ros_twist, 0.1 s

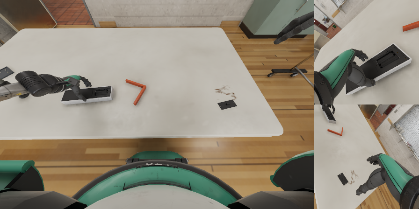R 412 -401 317, 1 3 -100, 76 65 2, 96, tips 15 -12 123, 22 106 124, 4 106 125, -12 107 122, -28 104 102. L 465 373 46, 3 -4 -100, -100 -10 -2, 76, tips 15 -1 125, 24 -92 126, 7 -93 126, -10 -40 66, -21 -39 60. Base. Head 0 52. Camera 137 0 494, 49 0 -87, 0 -100 0

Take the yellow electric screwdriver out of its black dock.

right_twist: {linear: {x: -0.004, y: 0.034, z: 0.000}, angular: {x: 0.00, y: -0.30, z: 0.17}}
right_gripper: {position: 0.096}
right_thumb: {thumb_x: 0.000, thumb_y: 0.000, thumb_z: 0.000}
right_index: {index_x: 0.000, index_y: 0.000, index_z: 0.000}
right_middle: {middle_x: 0.000, middle_y: 0.000, middle_z: 0.000}
right_ring: {ring_x: 0.000, ring_y: 0.000, ring_z: 0.000}
right_little: {little_x: 0.000, little_y: 0.000, little_z: 0.000}
left_twist: {linear: {x: 0.000, y: 0.000, z: 0.076}, angular: {x: 0.00, y: 0.00, z: 0.00}}
left_gripper: {position: 0.076}
left_thumb: {thumb_x: 0.000, thumb_y: 0.000, thumb_z: 0.000}
left_index: {index_x: 0.000, index_y: 0.000, index_z: 0.000}
left_middle: {middle_x: 0.000, middle_y: 0.000, middle_z: 0.000}
left_ring: {ring_x: 0.000, ring_y: 0.000, ring_z: 0.000}
left_little: {little_x: 0.000, little_y: 0.000, little_z: 0.000}
cmd_vel: {linear: {x: 0.000, y: 0.000}, angular: {z: 0.00}}
head: {pan: 0.00, tilt: 0.00}
